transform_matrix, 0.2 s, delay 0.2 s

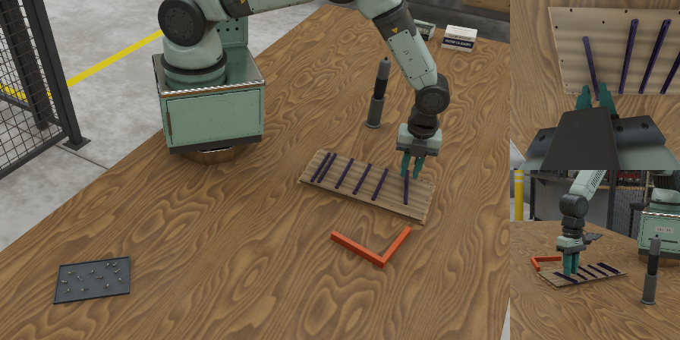R 292 452 50, 0 0 -100, -49 -87 0, 19. Camera 1068 -148 809, -74 19 -65, 24 97 1
matrix: 0.870 -0.492 -0.001 0.292 -0.492 -0.870 0.001 0.452 -0.001 -0.001 -1.000 0.050; gripper: 0.019

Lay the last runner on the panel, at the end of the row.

matrix: 0.869 -0.495 0.003 0.292 -0.494 -0.869 -0.003 0.450 0.004 0.001 -1.000 0.033; gripper: 0.018
